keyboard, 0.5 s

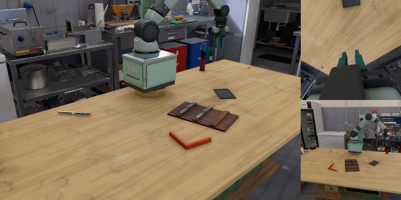R 449 401 1823, 5 100 4, -99 5 -14, 26. Camera 647, 0 40 92, 100 0 0

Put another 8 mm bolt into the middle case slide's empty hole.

> d12 f17 s90 i2 e28 l1
